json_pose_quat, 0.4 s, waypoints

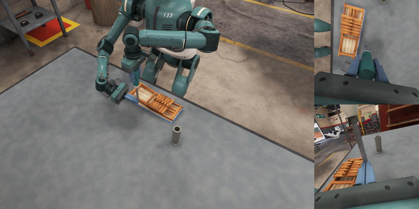R 491 118 868, -18 97 -18, 98 18 0, 1. L 491 129 1038, -1 0 -100, 100 1 -1, 34. Base. Camera 1038 621 1704, -53 -37 -76, -57 82 0
{"right": {"position": [0.491, 0.118, 0.868], "rotation": [0.492, -0.492, -0.590, -0.409], "gripper": 0.001}, "left": {"position": [0.491, 0.129, 1.038], "rotation": [0.004, -0.705, -0.710, 0.002], "gripper": 0.034}, "base": [0.000, 0.000, 0.000]}

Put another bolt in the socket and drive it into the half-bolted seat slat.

{"right": {"position": [0.491, 0.118, 0.870], "rotation": [0.495, -0.490, -0.588, -0.411], "gripper": 0.000}, "left": {"position": [0.490, 0.129, 1.040], "rotation": [0.003, -0.705, -0.709, 0.002], "gripper": 0.000}}
